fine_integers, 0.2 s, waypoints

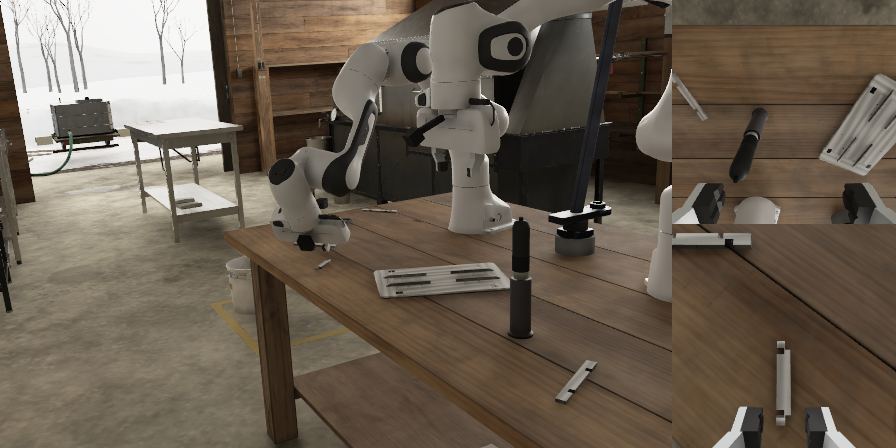R 616 -289 61, -45 -36 -82, -63 78 0, 28. L 568 251 326, 0 0 -100, 0 -100 0, 80. Camera 1281 1202 523, -42 -87 -24, -89 45 -6
61637,-28891,6139,8543,-24026,2654,2787,56786,25055,32576,-31406,-4,54,8000

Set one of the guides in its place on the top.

61627,-28995,5951,8543,-24029,2654,2787,56791,25038,32579,-31406,1,53,8000
